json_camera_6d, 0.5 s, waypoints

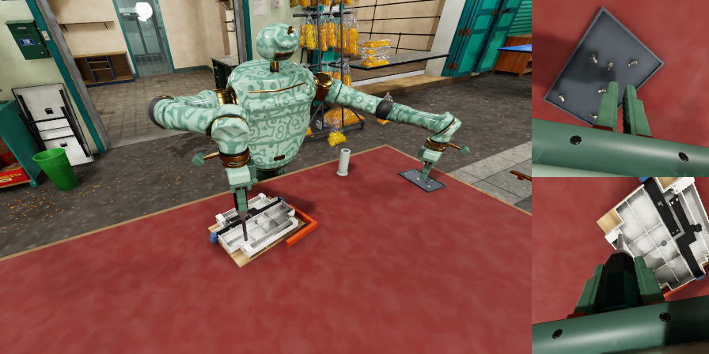R -65 65 628, 5 83 56, -25 -53 81, 33. L 634 -8 960, 3 83 55, -68 42 -60, 8. Base. Camera 598, -5 -83 -55
{"right": {"position": [-0.065, 0.065, 0.628], "rotation": [-0.968, 0.177, -0.178, -0.246, -0.528, 0.812], "gripper": 0.033}, "left": {"position": [0.634, -0.008, 0.960], "rotation": [0.731, 0.360, -0.579, -0.681, 0.419, -0.600], "gripper": 0.008}, "base": [0.000, 0.000, 0.000]}

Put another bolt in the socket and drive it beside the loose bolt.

{"right": {"position": [-0.065, 0.064, 0.627], "rotation": [-0.968, 0.177, -0.178, -0.246, -0.528, 0.812], "gripper": 0.000}, "left": {"position": [0.652, -0.010, 0.966], "rotation": [0.605, 0.412, -0.681, -0.794, 0.376, -0.478], "gripper": 0.009}, "base": [0.000, 0.000, 0.000]}
